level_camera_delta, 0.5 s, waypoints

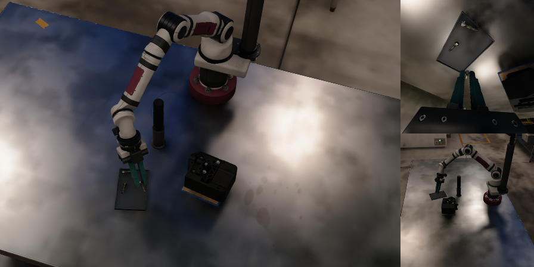R -103 1500 937, 20 92 -33, 87 -1 50, 11. Camera 1568, 4 80 60, 100 -5 0

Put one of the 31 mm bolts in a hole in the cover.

R609430525554478532489
